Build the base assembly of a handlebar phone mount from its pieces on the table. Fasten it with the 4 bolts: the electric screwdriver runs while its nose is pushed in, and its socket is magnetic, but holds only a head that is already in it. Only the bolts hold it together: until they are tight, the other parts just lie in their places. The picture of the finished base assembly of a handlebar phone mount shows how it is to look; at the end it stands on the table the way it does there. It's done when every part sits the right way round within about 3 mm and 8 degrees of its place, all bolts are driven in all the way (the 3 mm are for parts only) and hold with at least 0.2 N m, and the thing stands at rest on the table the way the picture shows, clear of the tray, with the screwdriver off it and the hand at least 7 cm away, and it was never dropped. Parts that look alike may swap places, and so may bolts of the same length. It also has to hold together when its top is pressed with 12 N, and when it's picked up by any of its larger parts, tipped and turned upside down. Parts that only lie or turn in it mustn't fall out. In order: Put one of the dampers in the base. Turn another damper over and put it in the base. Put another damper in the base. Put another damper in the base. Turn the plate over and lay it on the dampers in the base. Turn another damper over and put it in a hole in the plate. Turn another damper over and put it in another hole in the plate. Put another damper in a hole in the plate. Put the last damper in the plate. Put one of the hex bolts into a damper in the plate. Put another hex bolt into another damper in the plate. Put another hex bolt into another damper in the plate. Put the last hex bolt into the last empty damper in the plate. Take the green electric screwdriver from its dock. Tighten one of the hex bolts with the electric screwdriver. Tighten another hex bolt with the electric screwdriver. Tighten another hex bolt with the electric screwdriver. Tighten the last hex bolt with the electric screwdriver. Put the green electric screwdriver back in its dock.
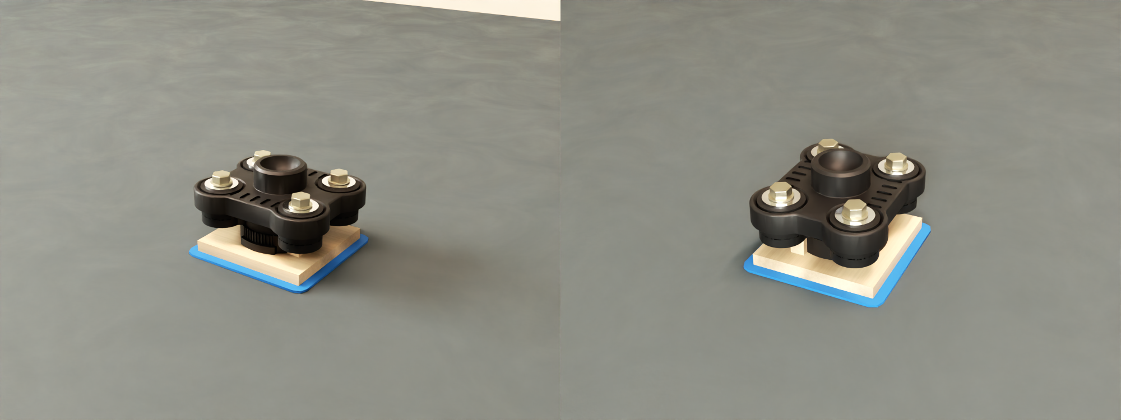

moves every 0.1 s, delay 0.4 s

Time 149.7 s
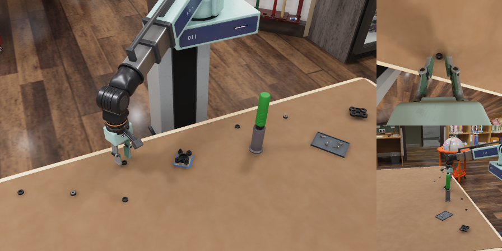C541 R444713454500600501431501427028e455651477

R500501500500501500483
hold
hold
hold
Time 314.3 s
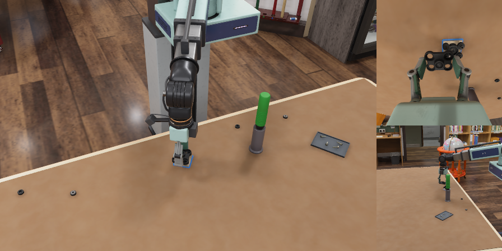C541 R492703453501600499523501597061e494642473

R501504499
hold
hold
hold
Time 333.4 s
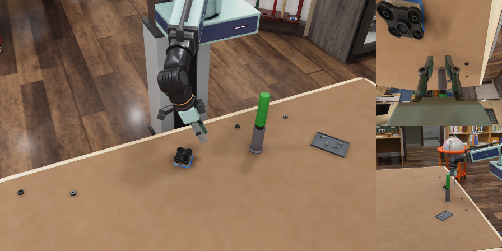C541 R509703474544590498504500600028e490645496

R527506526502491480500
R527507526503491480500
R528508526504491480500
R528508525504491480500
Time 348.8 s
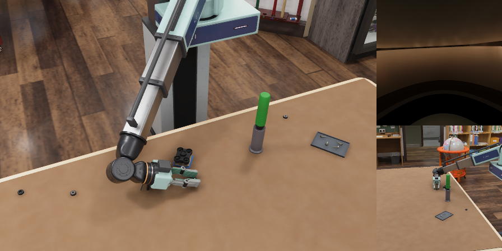C541 R499716436591536519480499598026e456685446

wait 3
R500499500499500503500
R501498500498500509500
R502497500497500515500
R502497501496500519500
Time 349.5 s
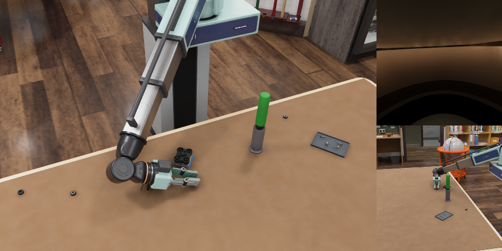C541 R499716436591536519480499598017e456685446

R502497501496500521500
R502498501495500522500
R503499501495500522500
R503499501495500522500
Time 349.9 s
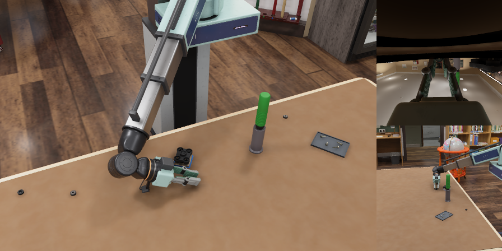C541 R499715436586547518480499598017e459680446

R503500501495500522500
R503500500495500522500
R503500500495500522500
R503501501495501523500
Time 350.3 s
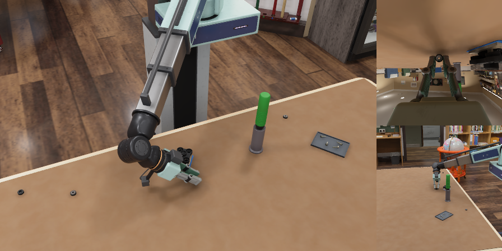C541 R500714436571569515480500598017e467669449

R503500501495501523500
R503501501495500522500
R503501501495500522500
R503502501495500522500
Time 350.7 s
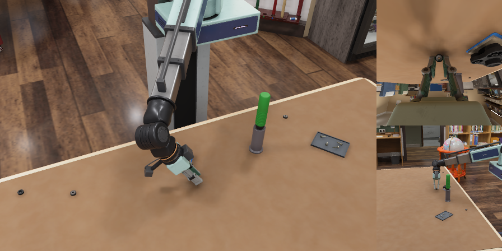C541 R501714437550586510480500598017e478660452

R504502501495500521500
R503504500496500519500
R502504500497500515500
R501503500
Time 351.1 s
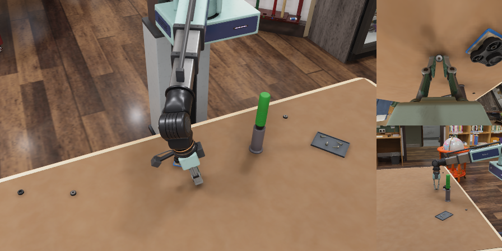C541 R503714437524597505480500598017e491654456

R501502500499500504515
R500501500500500501508
hold
hold
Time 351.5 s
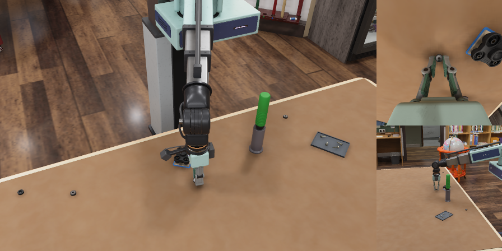C541 R504715437503600500480500598017e503653460

hold
hold
hold
hold
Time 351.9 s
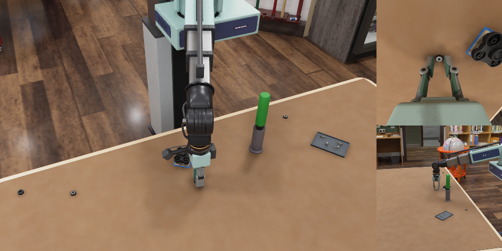C541 R504715437501600500480500598025e505653460

R498500500
R496500500
R493500499
R492500499
R493500499
hold
R499500499
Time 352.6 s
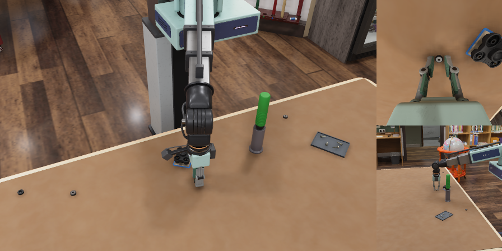C541 R504715437501600500480500598025e504653460

hold
hold
hold
hold
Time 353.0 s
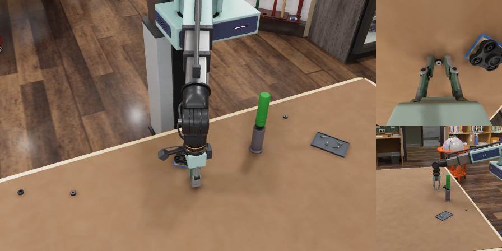C541 R501715437501600500480500598025e502653460

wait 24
R501500500
R502500500
R502501500
R502501500
hold
R501500500500500500497
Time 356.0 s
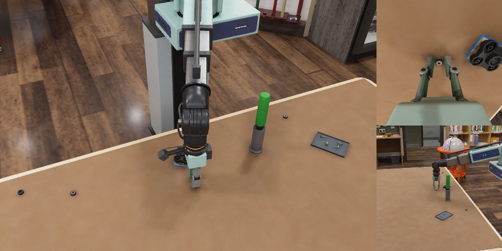C541 R501715437501600500480500598025e502653459

hold
R500499500500500500492
hold
hold
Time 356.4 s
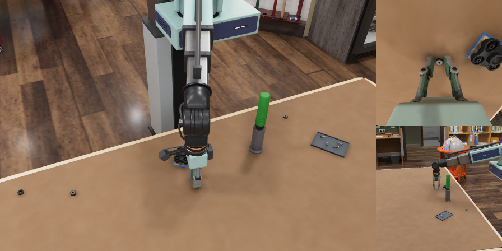C541 R502716437501600500480500598025e503654459

hold
R500501500
hold
R500502500
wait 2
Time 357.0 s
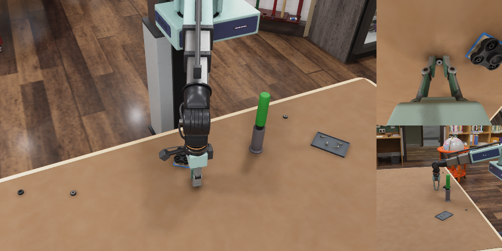C541 R502715437501600500480500598018e503653459

hold
R500501500500500500494
hold
hold
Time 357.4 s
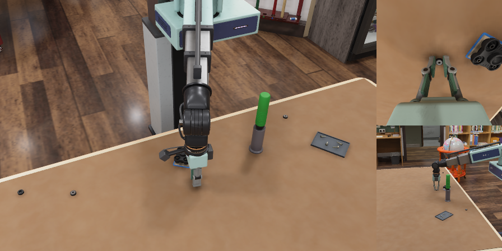C541 R502716437501600500480500598018e503654459

hold
hold
hold
hold
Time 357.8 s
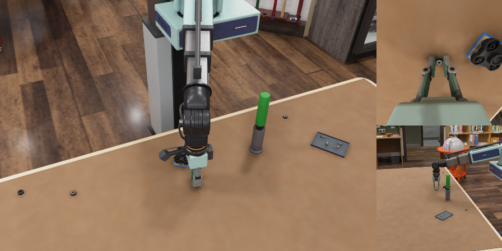C541 R502716437501600500480500598017e503654459

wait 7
R500500500
R500495500
R500487500
R500475500
R499467503500499500500
R492467510500494500500
R484474519500489500500
R477487527500485500500
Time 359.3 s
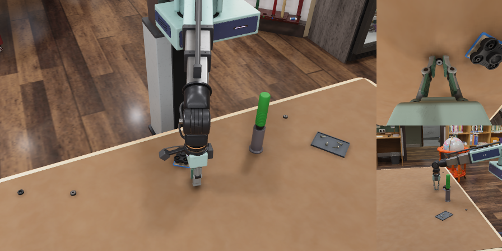C541 R502714437501600500480500598017e503652459

R474497531500482500500
R474504533500481500500
R476505531500482501500
R481504524500486501500
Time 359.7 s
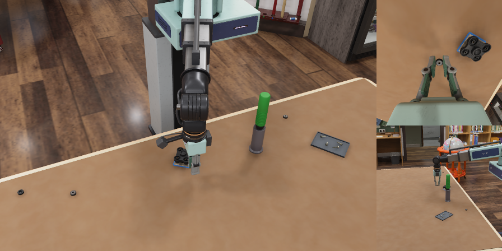C541 R500703440501600500474500597017e501643463

R486503516500490501500
R492502509
hold
hold
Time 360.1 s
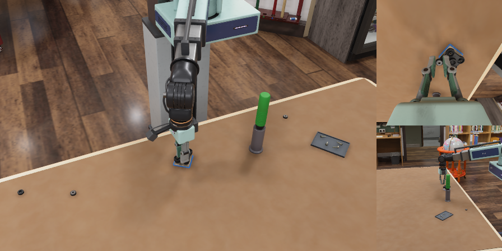C541 R490703450502600500454501589017e494643474

hold
hold
hold
hold
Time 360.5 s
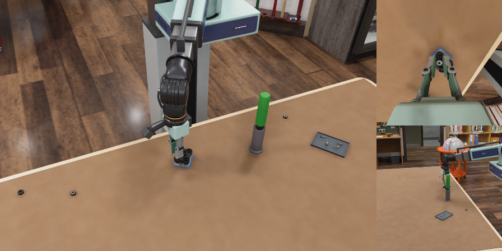C541 R487704455501600500446500584017e491643478

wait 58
R500501500
R499505500
R499508500
R499510500
R499510500
R499508500
R499506500
hold
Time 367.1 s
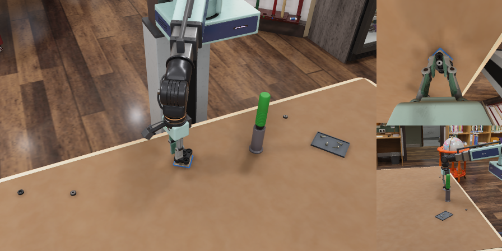C541 R486705455501600500446500584017e491644478

hold
hold
hold
hold
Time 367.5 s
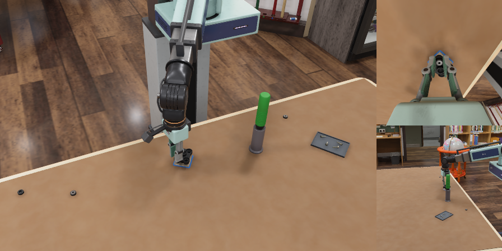C541 R486708455501600500446500584017e491647478

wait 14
R500501500499500501500
R500500500497500501500
R500499500
hold
hold
hold
hold
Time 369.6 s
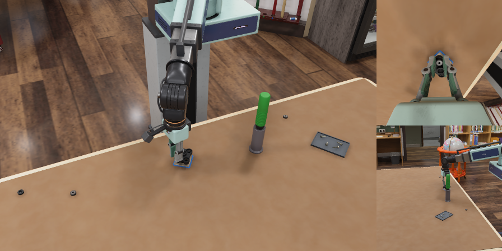C541 R486708455500600499446501584017e491647478

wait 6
R500500499502500500500
R500500499503500500500
hold
hold
hold
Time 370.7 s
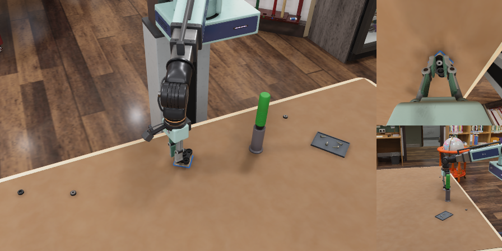C541 R486708455500600498446502584017e491647479

hold
hold
hold
hold
hold
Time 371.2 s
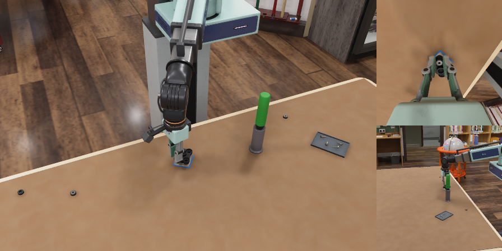C541 R486708455500600500446500584017e491647477

hold
R500500500500500500515
R500500500500500500507
hold
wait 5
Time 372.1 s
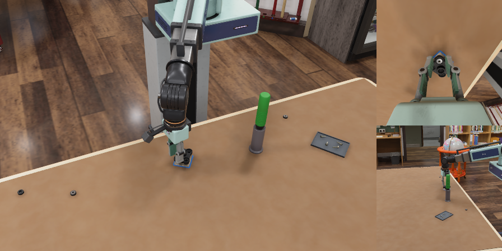C541 R486708455500600500446500584022e491647477

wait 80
R500498500
R500493500
R498487500501500499500
R492480498502502497500
R481479495503505495504
R464486491505509491500
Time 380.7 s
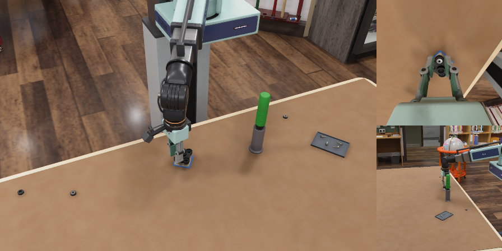C541 R486708454500600500446500584024e491646477

R450496487506512488500
R443501485507514486500
R442503484507515485500
R443503484506515485500
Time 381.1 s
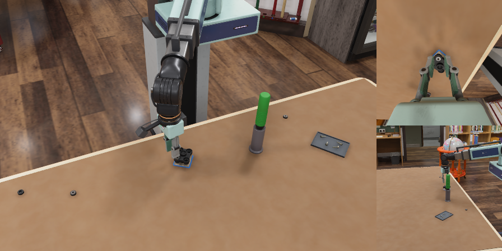C541 R482701454504600503449500586029e487642476

R443504484506515484500
R443504485505514484500
R442505485504514484500
R442505484503514484500
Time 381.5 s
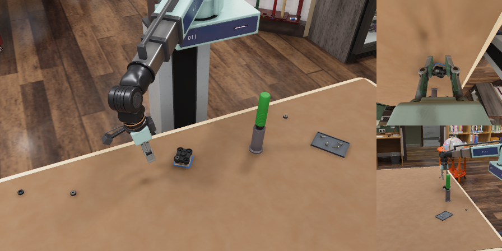C541 R463701449522597508465500594028e464642467

R442505484502515484500
R441504485502515484500
R440504487501515483500
R440504487500515483500
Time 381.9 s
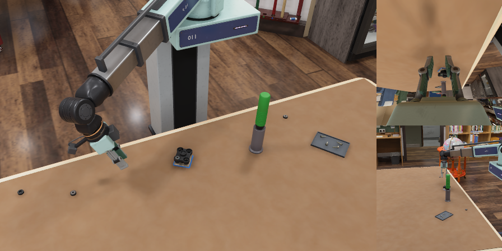C541 R443703443543590508482500598028e436647459

R441504487499515483500
R442503487499514484500
R442502488498514484500
R440504488497515484500
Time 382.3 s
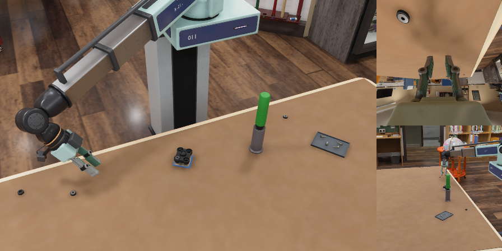C541 R422705438561579500500500600028e408654456

R440505489496515483500
R440506489496515483500
R442506489495514484500
R445505490495514485500
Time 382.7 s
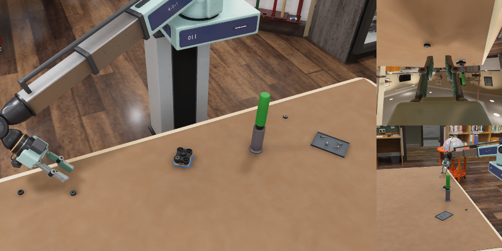C541 R402706434574566487518500598028e381662457

R451505491495513487500
R462505493495510490500
R475504495496507493500
R487502497
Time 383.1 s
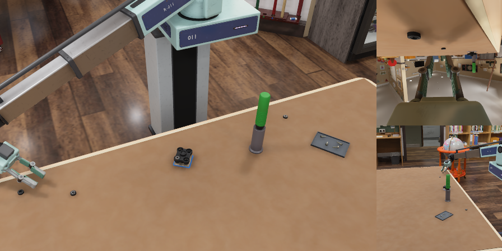C541 R381709431582549470535499594028e356673460

hold
hold
hold
hold
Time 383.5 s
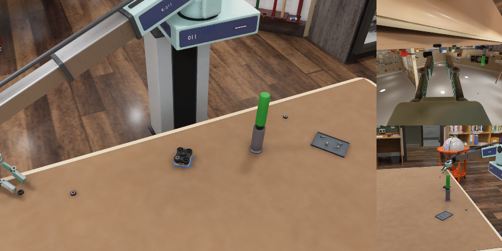C541 R369711428583537458546499589028e342681464

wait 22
R500503500
R500506500
R501510500
R501513500
R501513500
R501511500
